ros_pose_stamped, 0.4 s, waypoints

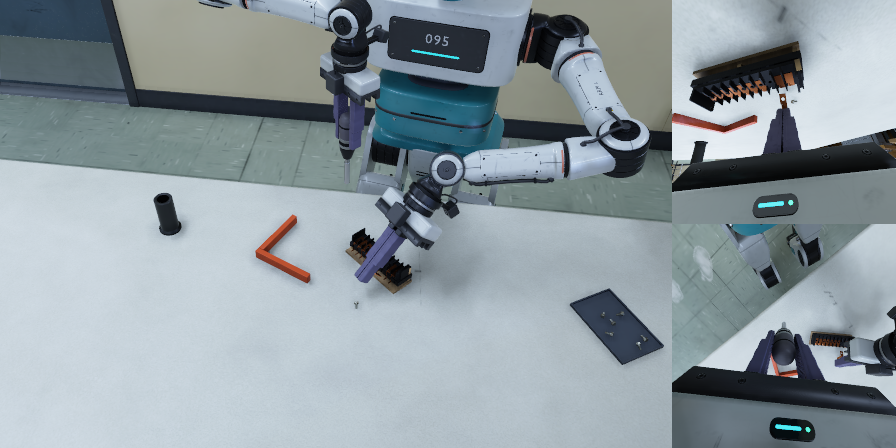R 330 -129 201, 0 0 -100, 58 82 0, 35. L 548 -24 51, 52 -43 -74, 63 77 -1, 0. Base. Camera 1307 172 961, -67 -23 -70, -32 95 0
right_pose: {position: {x: 0.3296, y: -0.1288, z: 0.2009}, orientation: {x: -0.302, y: -0.953, z: 0.002, w: 0.001}}
right_gripper: {position: 0.0353}
left_pose: {position: {x: 0.5480, y: -0.0245, z: 0.0508}, orientation: {x: 0.312, y: 0.878, z: -0.124, w: 0.342}}
left_gripper: {position: 0.0001}
base: {forward: 0.0000, left: 0.0000, turn_left: 0.000}

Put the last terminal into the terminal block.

right_pose: {position: {x: 0.3296, y: -0.1289, z: 0.2017}, orientation: {x: -0.302, y: -0.953, z: 0.002, w: 0.001}}
right_gripper: {position: 0.0255}
left_pose: {position: {x: 0.5346, y: -0.0166, z: 0.0564}, orientation: {x: 0.303, y: 0.927, z: -0.080, w: 0.208}}
left_gripper: {position: 0.0003}
